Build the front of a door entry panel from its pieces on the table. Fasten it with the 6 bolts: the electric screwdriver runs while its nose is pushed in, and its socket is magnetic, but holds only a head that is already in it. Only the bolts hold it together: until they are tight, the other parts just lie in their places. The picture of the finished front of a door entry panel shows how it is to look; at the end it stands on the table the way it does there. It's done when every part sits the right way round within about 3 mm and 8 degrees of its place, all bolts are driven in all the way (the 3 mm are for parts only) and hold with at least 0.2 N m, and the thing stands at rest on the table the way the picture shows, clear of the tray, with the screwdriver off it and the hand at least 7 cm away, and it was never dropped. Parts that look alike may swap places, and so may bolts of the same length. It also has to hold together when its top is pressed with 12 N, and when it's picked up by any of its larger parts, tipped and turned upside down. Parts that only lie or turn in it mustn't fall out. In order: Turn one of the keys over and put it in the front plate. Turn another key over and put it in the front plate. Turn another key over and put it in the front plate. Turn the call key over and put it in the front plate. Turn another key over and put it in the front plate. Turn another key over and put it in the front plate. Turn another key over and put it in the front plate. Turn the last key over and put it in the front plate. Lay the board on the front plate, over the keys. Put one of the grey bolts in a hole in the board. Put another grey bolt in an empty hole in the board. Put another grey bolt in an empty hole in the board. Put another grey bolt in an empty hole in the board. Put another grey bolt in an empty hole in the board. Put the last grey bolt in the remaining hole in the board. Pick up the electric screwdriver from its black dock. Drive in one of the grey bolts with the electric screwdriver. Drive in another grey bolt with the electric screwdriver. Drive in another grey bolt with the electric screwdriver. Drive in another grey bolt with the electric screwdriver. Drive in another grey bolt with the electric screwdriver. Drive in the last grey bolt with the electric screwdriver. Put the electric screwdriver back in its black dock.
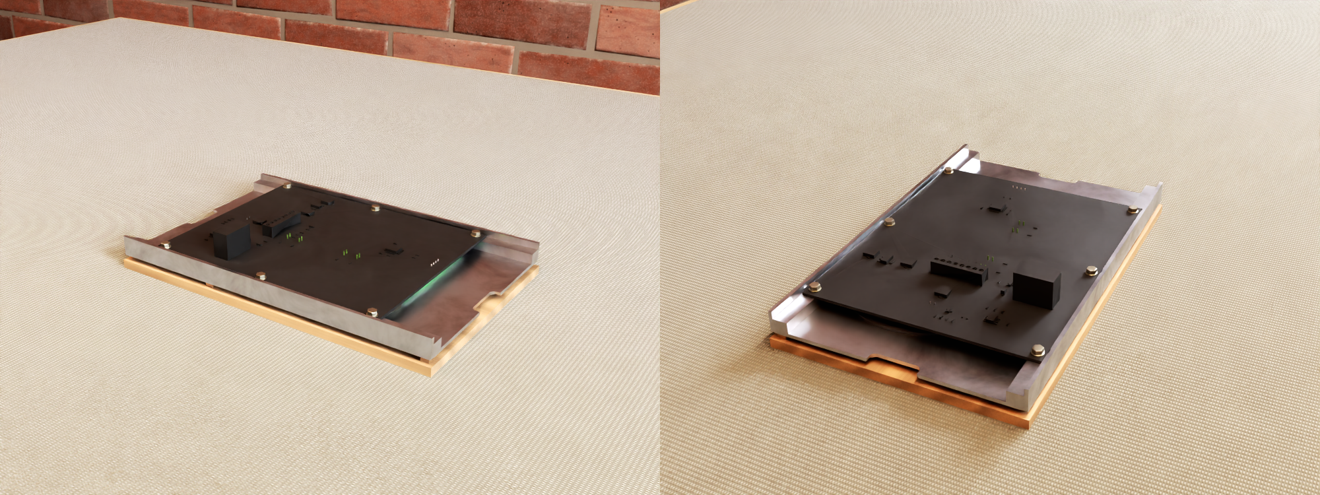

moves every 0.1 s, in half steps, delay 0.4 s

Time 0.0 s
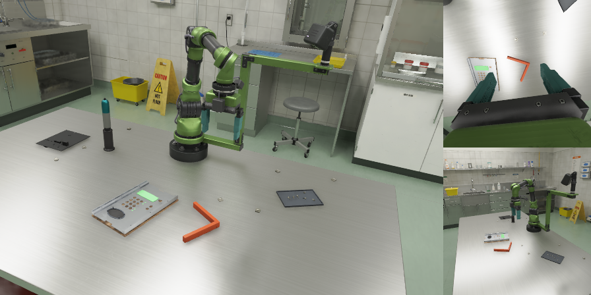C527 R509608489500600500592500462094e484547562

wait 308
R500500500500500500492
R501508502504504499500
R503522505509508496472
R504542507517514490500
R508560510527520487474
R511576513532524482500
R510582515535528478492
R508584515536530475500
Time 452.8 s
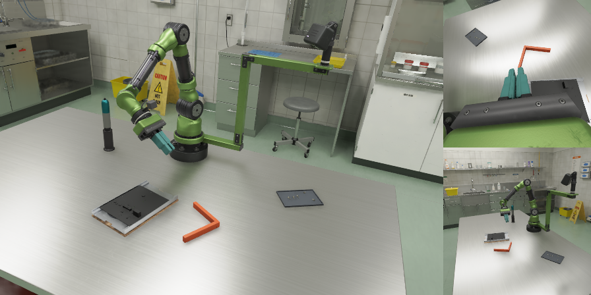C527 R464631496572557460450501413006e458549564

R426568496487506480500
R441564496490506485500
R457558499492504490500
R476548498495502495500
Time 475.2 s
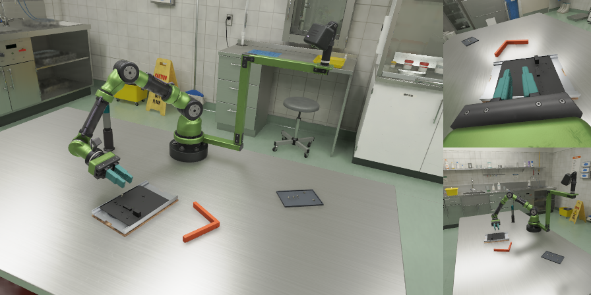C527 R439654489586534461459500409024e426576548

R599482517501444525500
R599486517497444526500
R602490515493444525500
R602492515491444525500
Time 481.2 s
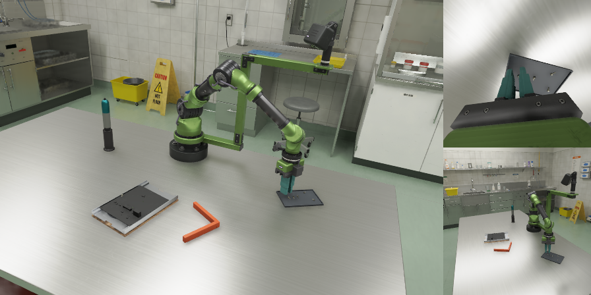C527 R574671509502600497581500558014e512572535

R500506500
hold
R500504500
hold
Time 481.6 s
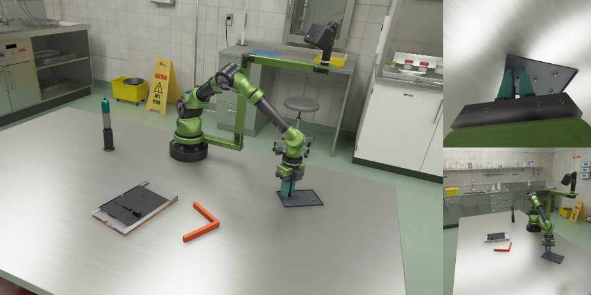C527 R574675508502600497583500555013e514574534

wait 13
R500502500
hold
R500502500498500499495
hold
R500502500500500500500
R498502499500500500497
hold
R498502499500500500497
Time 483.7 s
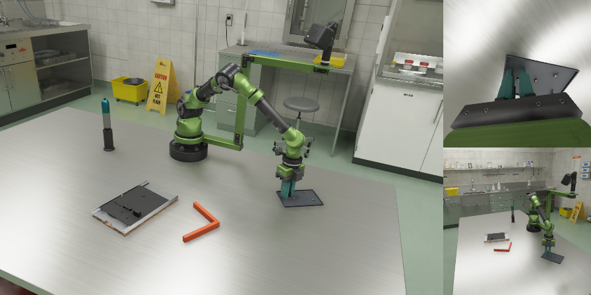C527 R574675508502600497583500555009e514574535

hold
hold
R500502500500500500504
hold
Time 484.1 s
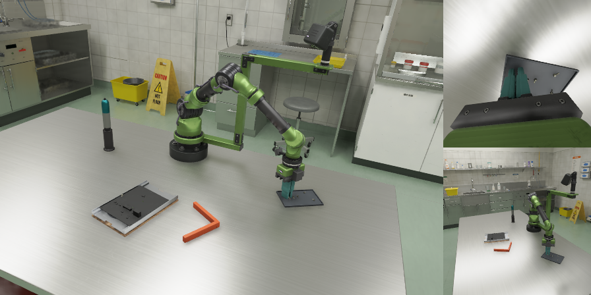C527 R574675508502600497583500555006e514574535

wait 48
R500496500
R498490499
R494478498
R488466499503498503500
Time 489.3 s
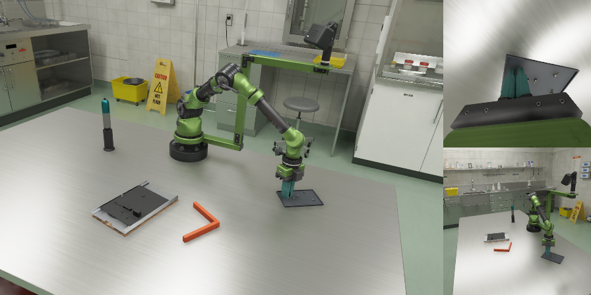C527 R574675508502600497583500555006e514574535

R472456495507496506500e471484498
R451450489512496508500
R430450485518494511500
R414452483519492515500
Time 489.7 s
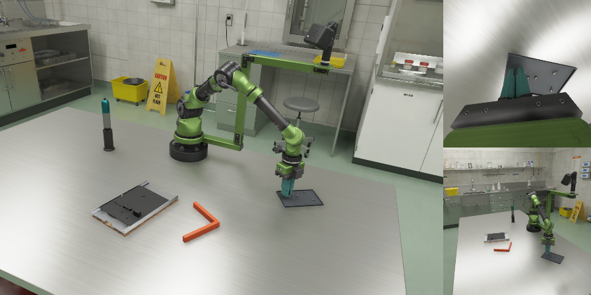C527 R573670508501600498583500556006e512571535

R405458482521492516500
R404464480522490518500
R400470479522490518500
R399474476522490518500
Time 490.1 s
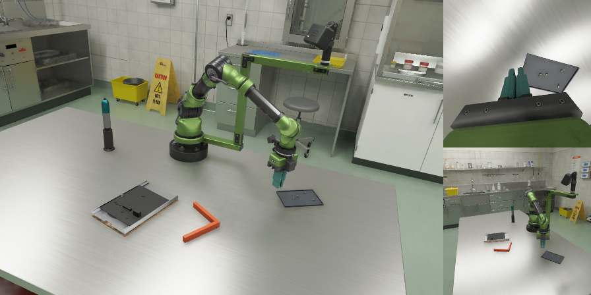C527 R559659505493599509580500559006e502567535

R397480476521490520500
R397486474523490523500
R399492474521490520500
R399496474521490520500
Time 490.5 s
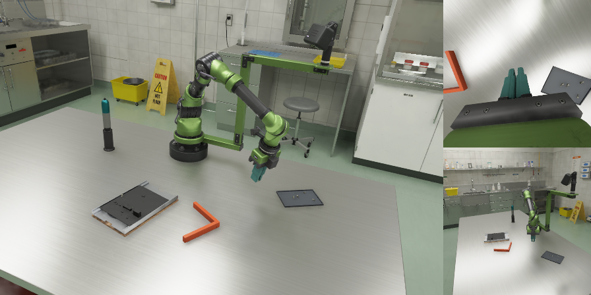C527 R537652500480595524576499565006e495565533

R399498476521490522500
R399500476519490522500
R401504477519490522500
R401506475519490522500
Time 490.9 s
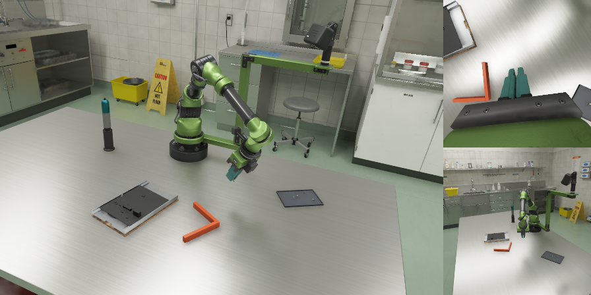C527 R515650495464586537571499571006e492568530

R401510475518490524500
R403512476518490524500
R405516476517490521500
R405520476515490521500
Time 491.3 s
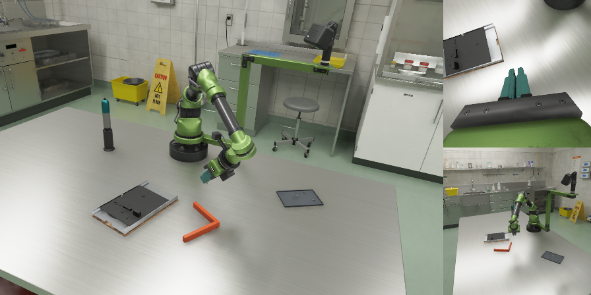C527 R493650490448573545566499575006e491573525

R418524480513490520500
R438528483510492515500
R461530489506496510500
R483530495503498505500
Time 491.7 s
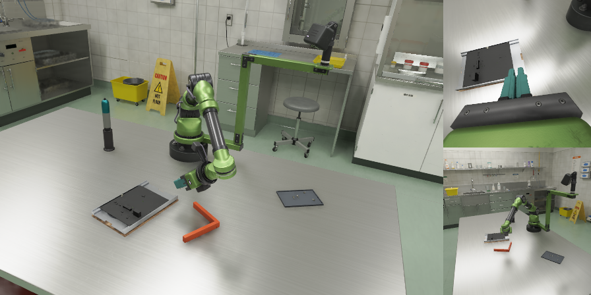C527 R471654484434557550560500580006e490581519

R496524499
R500518500e491508493
hold
hold
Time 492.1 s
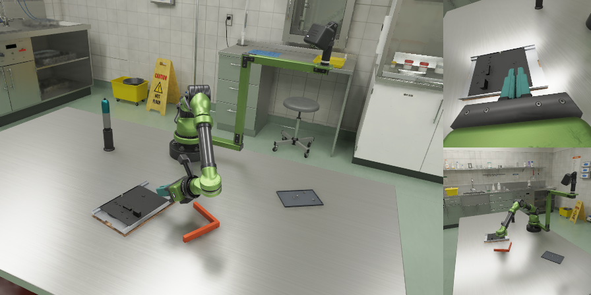C527 R462660482428548550557500582006e490588515

R500500500
hold
hold
hold
